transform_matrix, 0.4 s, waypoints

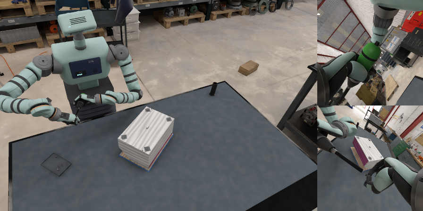R 483 -155 296, -19 7 -98, 36 93 0, 0, tips 15 34 90, 16 45 91, 5 38 53. L 313 -121 270, -3 -83 -56, 21 55 -81, 0, tips 12 -34 103, 17 -38 103, 4 -37 101. Base. Camera 1314 -112 1151, -64 34 -69, 42 90 5
right matrix: -0.914 0.357 -0.191 0.483 0.350 0.934 0.071 -0.155 0.204 -0.002 -0.979 0.296; gripper: 0.000; thumb: 0.015 0.034 0.090; index: 0.016 0.045 0.091; middle: 0.005 0.038 0.053
left matrix: -0.977 0.213 -0.025 0.313 0.141 0.547 -0.825 -0.121 -0.162 -0.810 -0.564 0.270; gripper: 0.000; thumb: 0.012 -0.034 0.103; index: 0.017 -0.038 0.103; middle: 0.004 -0.037 0.101
base: 0.000 0.000 0.000

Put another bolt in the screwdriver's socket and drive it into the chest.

right matrix: -0.914 0.356 -0.194 0.477 0.349 0.934 0.072 -0.153 0.206 -0.002 -0.978 0.296; thumb: 0.016 0.039 0.087; index: 0.017 0.040 0.089
left matrix: -0.976 0.214 -0.024 0.313 0.141 0.550 -0.823 -0.121 -0.163 -0.807 -0.567 0.271; thumb: 0.019 -0.053 0.095; index: 0.015 -0.020 0.091; middle: 0.004 -0.036 0.101
